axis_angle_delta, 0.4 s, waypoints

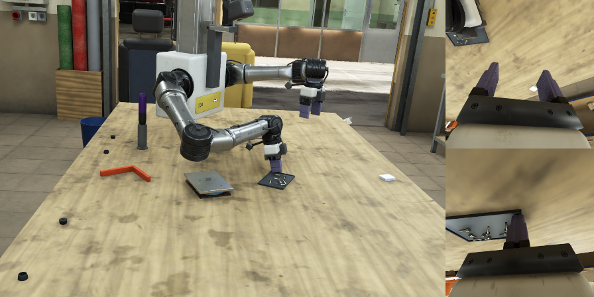R 496 -148 21, 24 5 -97, -17 99 1, 0. L 557 -14 224, 0 0 -100, 21 98 0, 72. Base. Camera 1114 -1736 633, -45 84 -31, 87 49 6

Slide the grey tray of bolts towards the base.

right position: -0.1 -1.3 -0.8; rotation: -0.99 0.06 -0.10 1.4
left position: -0.2 -0.2 -0.1; rotation: -0.56 0.78 0.26 0.1
